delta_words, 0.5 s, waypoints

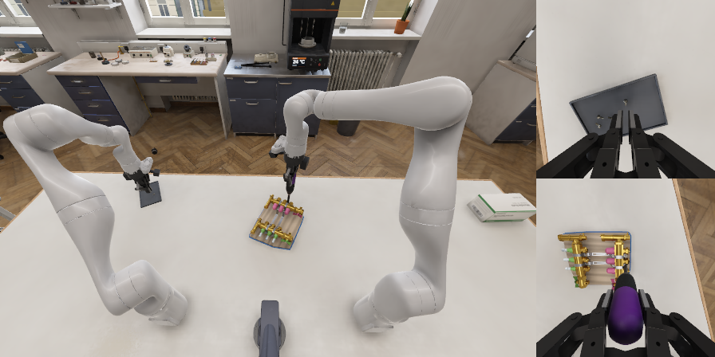R 92 603 560, -1 100 0, 44 0 90, 35. L -590 771 648, 0 100 0, 14 0 -99, 7. Camera 826, 0 73 68, 100 0 0

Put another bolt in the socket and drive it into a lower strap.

R up 2 tipaway 0 close 35 L near 1 open 1
